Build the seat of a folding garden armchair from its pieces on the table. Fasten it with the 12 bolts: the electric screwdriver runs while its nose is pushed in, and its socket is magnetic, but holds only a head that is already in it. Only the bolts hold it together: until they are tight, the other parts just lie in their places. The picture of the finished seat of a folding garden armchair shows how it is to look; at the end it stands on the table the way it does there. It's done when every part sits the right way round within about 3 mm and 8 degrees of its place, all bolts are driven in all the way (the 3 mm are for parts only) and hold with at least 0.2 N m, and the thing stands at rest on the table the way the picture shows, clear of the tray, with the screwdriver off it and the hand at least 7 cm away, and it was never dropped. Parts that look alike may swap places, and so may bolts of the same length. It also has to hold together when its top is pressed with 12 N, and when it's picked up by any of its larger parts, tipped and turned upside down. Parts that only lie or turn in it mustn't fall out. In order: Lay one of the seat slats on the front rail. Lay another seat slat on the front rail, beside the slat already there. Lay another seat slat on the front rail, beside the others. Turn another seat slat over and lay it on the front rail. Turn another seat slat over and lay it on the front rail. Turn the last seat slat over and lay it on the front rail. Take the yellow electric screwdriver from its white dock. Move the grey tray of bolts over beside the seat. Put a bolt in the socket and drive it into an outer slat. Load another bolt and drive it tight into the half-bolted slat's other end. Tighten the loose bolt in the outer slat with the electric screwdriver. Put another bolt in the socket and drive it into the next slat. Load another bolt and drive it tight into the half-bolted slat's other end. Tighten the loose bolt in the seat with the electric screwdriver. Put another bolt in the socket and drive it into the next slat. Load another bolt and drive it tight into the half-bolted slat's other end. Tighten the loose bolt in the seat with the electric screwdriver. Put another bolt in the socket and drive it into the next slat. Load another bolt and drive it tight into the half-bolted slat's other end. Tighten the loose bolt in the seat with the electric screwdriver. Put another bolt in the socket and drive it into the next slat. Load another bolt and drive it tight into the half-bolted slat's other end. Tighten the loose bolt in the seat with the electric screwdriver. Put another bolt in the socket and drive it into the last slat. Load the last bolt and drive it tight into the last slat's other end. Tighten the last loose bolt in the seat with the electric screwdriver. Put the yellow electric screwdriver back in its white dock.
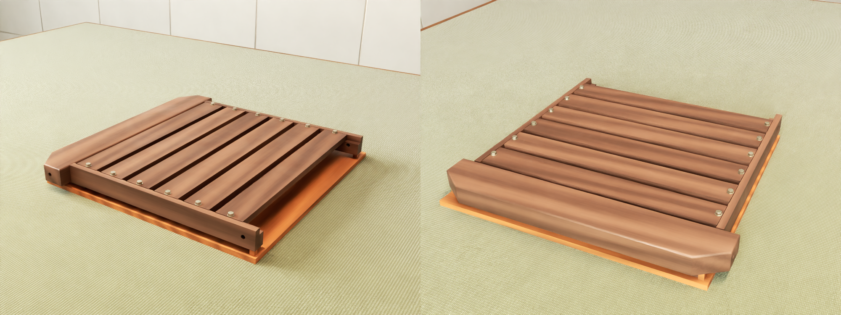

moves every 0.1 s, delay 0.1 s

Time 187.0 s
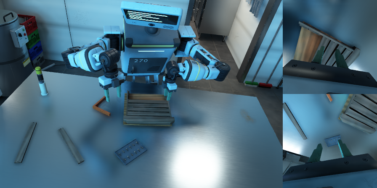C539 R479672447509599489580499560053e419647498 L557713505500600500528500404036e633665518

hold
hold
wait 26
R495503500500500500504
R486509499
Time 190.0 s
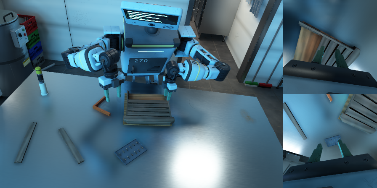C539 R478672447509599489580499560057e418647498 L558713505500600500528500404036e633665518

R476518498501500501500
R467525497
R462529497502499501500
R459529498502499501500
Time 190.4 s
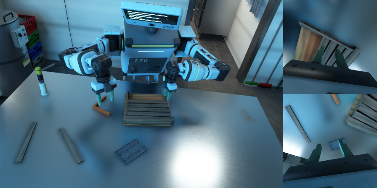C539 R465682447508599491579499561057e410652504 L557713505500600500528500404036e633665518

R458529498502500502500
R458530498502500502500
R459530498e482506518
R458530498501499502500
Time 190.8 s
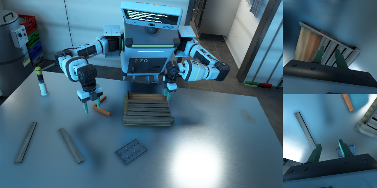C539 R448695446506600494579499561057e402657512 L558712505500600500528500404036e633665518

R457529499501499502500
R458530501502500501500
R458529502502500501500
R458528504501499502500
